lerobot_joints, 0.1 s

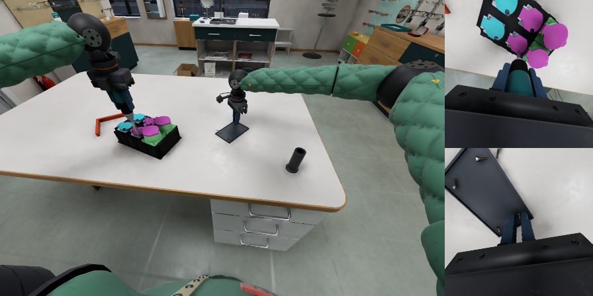R joints 94 22 -103 89 -86 78 -55, 824 22 24, 0 0 -100, 85 52 0, 11. L joints 97 75 -83 123 98 -100 49, 603 410 218, 0 1 -100, 0 -100 -1, 36. Torso joints 525. Base. Camera 142 13 525, 69 8 -72, 12 -99 0
{"right_j1.pos": 93.9, "right_j2.pos": 22.2, "right_j3.pos": -103.4, "right_j4.pos": 89.2, "right_j5.pos": -86.5, "right_j6.pos": 77.7, "right_j7.pos": -55.2, "right_grip.pos": 10, "left_j1.pos": 96.7, "left_j2.pos": 74.7, "left_j3.pos": -83.1, "left_j4.pos": 123.5, "left_j5.pos": 98.1, "left_j6.pos": -100.2, "left_j7.pos": 49.3, "left_grip.pos": 32, "t1.pos": 524.8, "forward.pos": 0.0, "left.pos": 0.0, "turn_left.pos": 0.0}

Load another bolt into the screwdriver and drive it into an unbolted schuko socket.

{"right_j1.pos": 93.9, "right_j2.pos": 22.2, "right_j3.pos": -103.4, "right_j4.pos": 89.2, "right_j5.pos": -86.5, "right_j6.pos": 77.7, "right_j7.pos": -55.2, "right_grip.pos": 10, "left_j1.pos": 96.6, "left_j2.pos": 74.9, "left_j3.pos": -83.1, "left_j4.pos": 123.5, "left_j5.pos": 98.1, "left_j6.pos": -99.9, "left_j7.pos": 49.2, "left_grip.pos": 27, "t1.pos": 524.6, "forward.pos": 0.0, "left.pos": 0.0, "turn_left.pos": 0.0}
